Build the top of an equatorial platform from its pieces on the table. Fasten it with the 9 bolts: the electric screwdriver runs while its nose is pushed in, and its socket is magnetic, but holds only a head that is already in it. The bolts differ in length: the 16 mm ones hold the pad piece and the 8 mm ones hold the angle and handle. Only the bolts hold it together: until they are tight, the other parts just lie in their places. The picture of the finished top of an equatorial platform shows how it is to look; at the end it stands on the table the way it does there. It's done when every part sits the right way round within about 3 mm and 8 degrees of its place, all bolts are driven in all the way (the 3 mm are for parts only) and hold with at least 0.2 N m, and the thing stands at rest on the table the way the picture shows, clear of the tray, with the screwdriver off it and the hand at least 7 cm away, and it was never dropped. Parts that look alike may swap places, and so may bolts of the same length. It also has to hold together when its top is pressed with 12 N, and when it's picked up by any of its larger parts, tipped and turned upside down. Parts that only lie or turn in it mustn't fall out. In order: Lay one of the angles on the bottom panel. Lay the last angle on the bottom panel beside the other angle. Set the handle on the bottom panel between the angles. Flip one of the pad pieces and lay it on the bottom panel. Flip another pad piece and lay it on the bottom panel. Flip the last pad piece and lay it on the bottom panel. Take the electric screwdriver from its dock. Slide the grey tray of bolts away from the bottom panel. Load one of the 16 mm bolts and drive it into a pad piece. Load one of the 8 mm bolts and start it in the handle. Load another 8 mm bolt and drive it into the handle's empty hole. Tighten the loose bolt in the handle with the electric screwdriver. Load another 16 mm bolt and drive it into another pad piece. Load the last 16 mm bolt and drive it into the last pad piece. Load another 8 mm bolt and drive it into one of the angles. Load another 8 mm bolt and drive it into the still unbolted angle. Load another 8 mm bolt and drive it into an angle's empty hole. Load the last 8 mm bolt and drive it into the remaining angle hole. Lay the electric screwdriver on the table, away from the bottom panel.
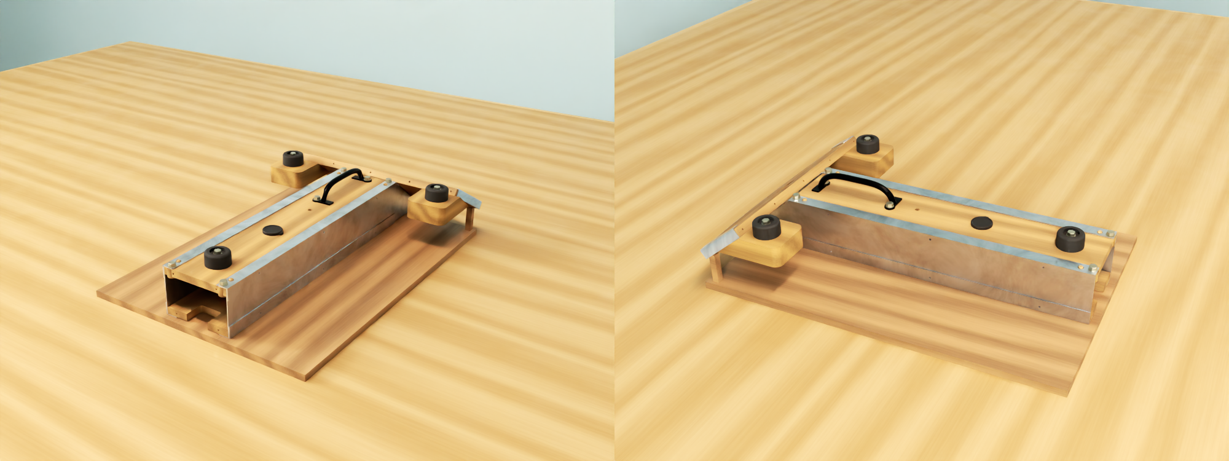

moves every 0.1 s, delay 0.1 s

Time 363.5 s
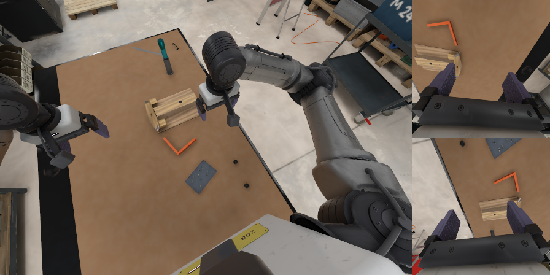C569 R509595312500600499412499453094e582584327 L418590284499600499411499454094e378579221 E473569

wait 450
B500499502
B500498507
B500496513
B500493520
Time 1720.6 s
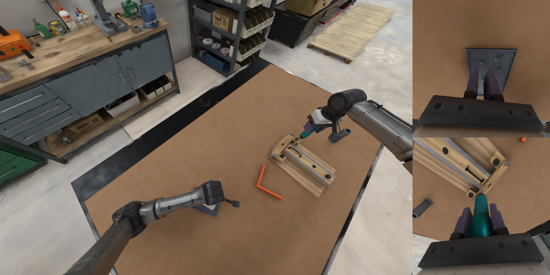C560 R619634340500600501400500497034e636579259 L508684271499600499454499411014e430652248 E500560

hold
hold
hold
hold
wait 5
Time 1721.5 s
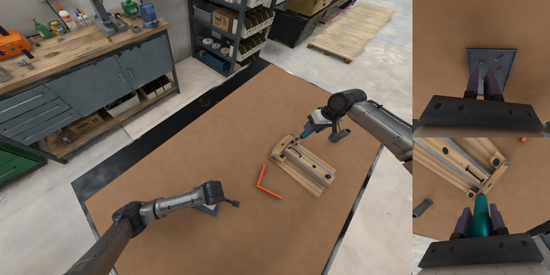C560 R619634340500600501400500497034e636579259 L508684271499600499454499411014e430652248 E500560

hold
hold
hold
hold
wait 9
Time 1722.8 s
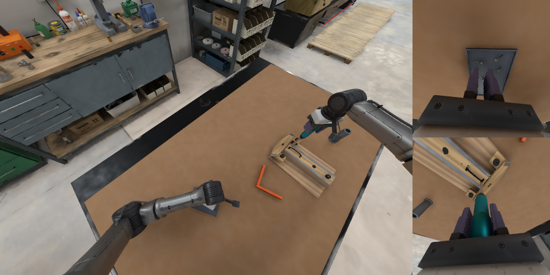C560 R619634340500600501400500497034e636579259 L508684271499600499454499411014e430652248 E500560

hold
hold
hold
hold
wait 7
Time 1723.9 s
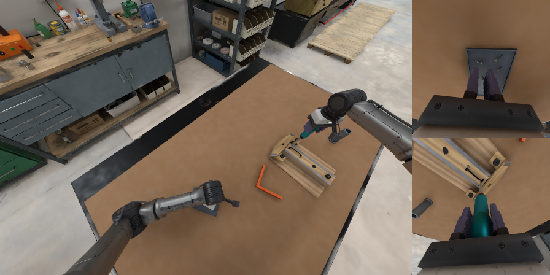C560 R619634340500600501400500497034e636579259 L508684271499600499454499411014e430652248 E500560

hold
hold
hold
hold
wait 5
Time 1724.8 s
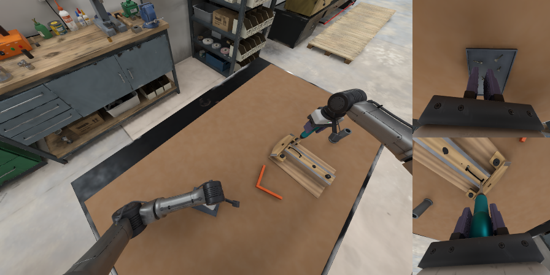C560 R619634340500600501400500497034e636579259 L508684271499600499454499411014e430652248 E500560

hold
hold
hold
hold
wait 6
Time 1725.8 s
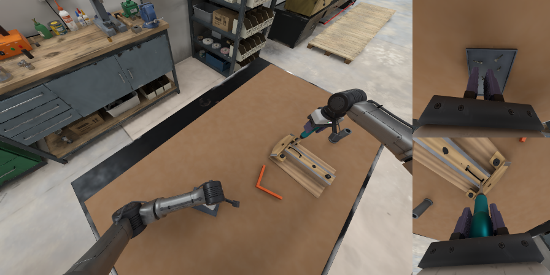C560 R619634340500600501400500497034e636579259 L508684271499600499454499411014e430652248 E500560

hold
hold
hold
hold
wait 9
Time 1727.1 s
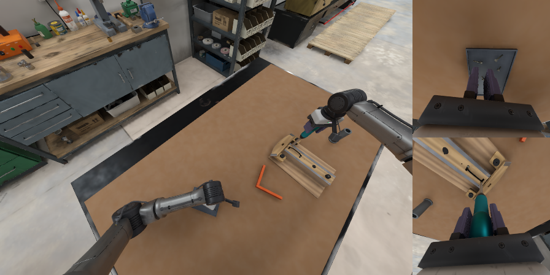C560 R619634340500600501400500497034e636579259 L508684271499600499454499411014e430652248 E500560

hold
hold
hold
hold
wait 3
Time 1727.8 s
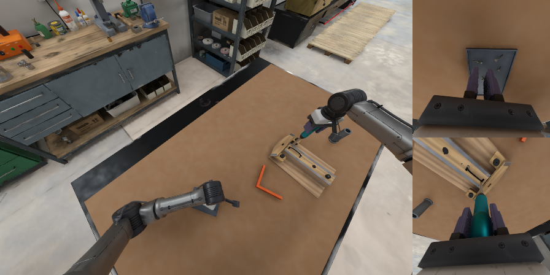C560 R619634340500600501400500497034e636579259 L508684271499600499454499411014e430652248 E500560

R500500500
R499502500
R499504500
R500505500
R500505500
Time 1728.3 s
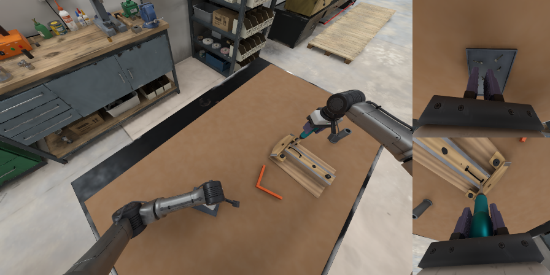C560 R619635340500600501400500497034e636579259 L508684271499600499454499411014e430652248 E500560

R500504500
R500502500
R500501500
hold
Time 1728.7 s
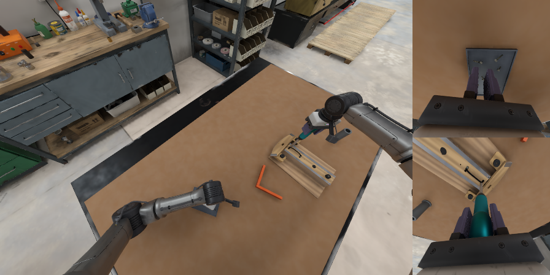C560 R619637340500600501400500497034e636580259 L508684271499600499454499411014e430652248 E500560

hold
L500500500
hold
hold
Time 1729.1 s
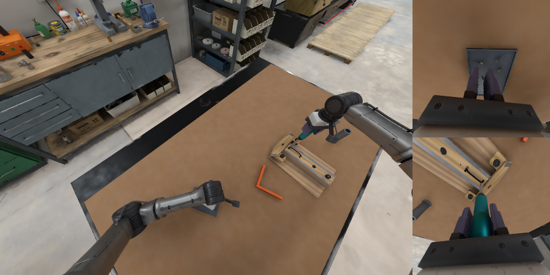C560 R619637340500600501400500497034e636580259 L508684271499600499454499411014e430652248 E500560

hold
hold
hold
hold
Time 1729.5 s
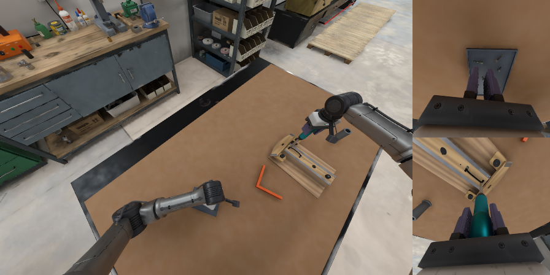C560 R619637340500600501400500497034e636580259 L509684271499600499454499411014e430652248 E500560

hold
hold
hold
hold
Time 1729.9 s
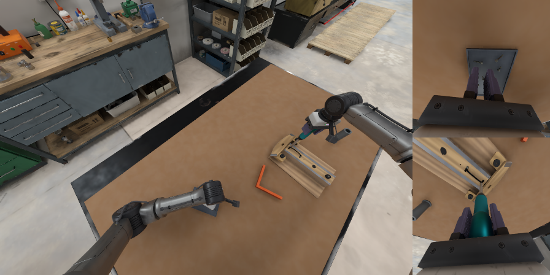C560 R619637340500600501400500497034e636580259 L509684271499600499454499411014e430652248 E500560

R500502500
R500504499
R500506499
R500506499
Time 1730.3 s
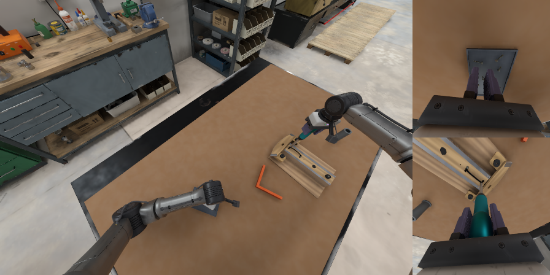C560 R619638340500600501400500497034e636580259 L509684271499600499454499411014e430652248 E500560

hold
hold
hold
hold
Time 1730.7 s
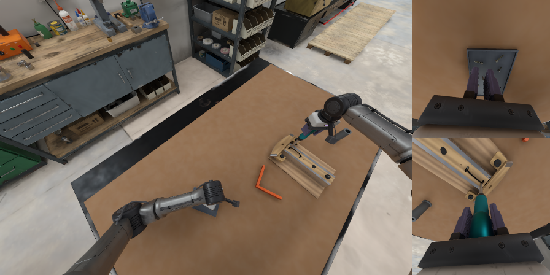C560 R619638340500600501400500497034e636580259 L509684271499600499454499411014e430652248 E500560

hold
hold
hold
hold
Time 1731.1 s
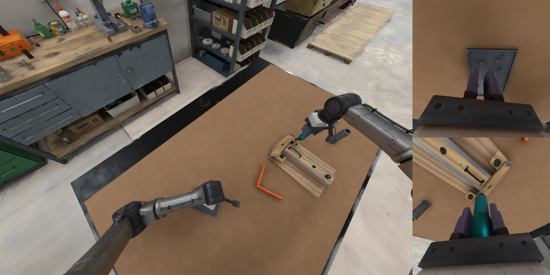C560 R619638340500600501400500497034e636580259 L509684271499600499454499411014e430652248 E500560

hold
hold
hold
hold
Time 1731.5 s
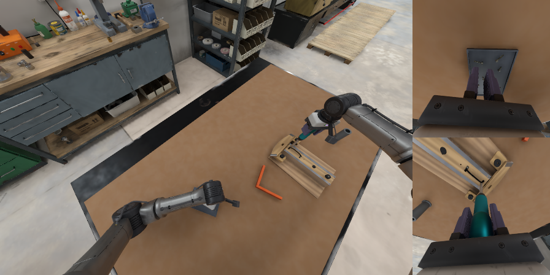C560 R619638340500600501400500497034e636580259 L509684271499600499454499411014e430652248 E500560

hold
hold
R499503499
hold
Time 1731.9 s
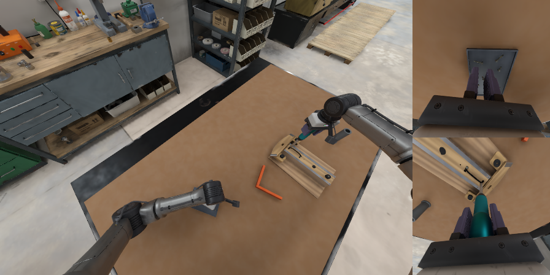C560 R619638340500600501400500497034e636581259 L508684271499600499454499411014e430652248 E500560

hold
hold
hold
hold
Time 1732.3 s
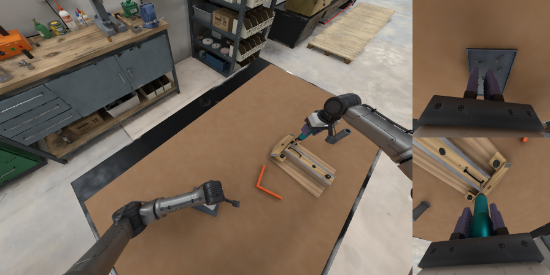C560 R619639340499600501400499497034e636581259 L509684271499600499454499411014e430652248 E500560

hold
hold
R501504499
R501506499
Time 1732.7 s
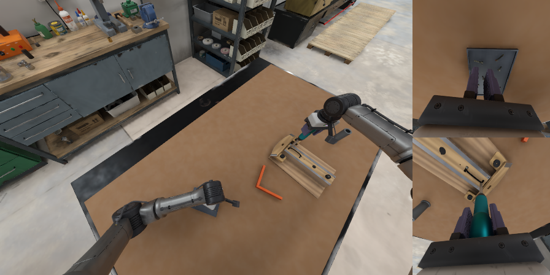C560 R619638340500600501400500497034e636581259 L509684271499600499454499411014e430652248 E500560

R500506499
R500505499
R500505499
hold
